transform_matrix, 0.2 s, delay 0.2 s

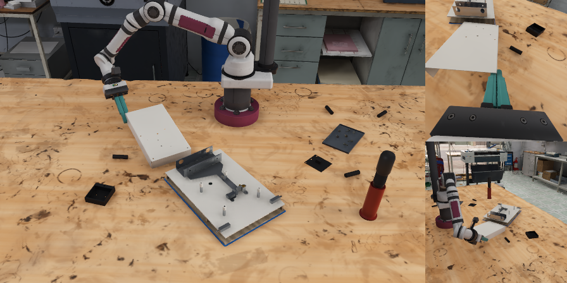R 133 -390 57, 69 40 -61, 50 -86 0, 1. Camera 1276 -46 815, -80 -3 -60, -4 100 0
matrix: 0.524 0.504 0.686 0.133 0.304 -0.863 0.402 -0.390 0.796 -0.002 -0.606 0.057; gripper: 0.001

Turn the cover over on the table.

matrix: 0.449 0.496 0.743 0.134 0.254 -0.868 0.426 -0.388 0.857 -0.002 -0.516 0.027; gripper: 0.000
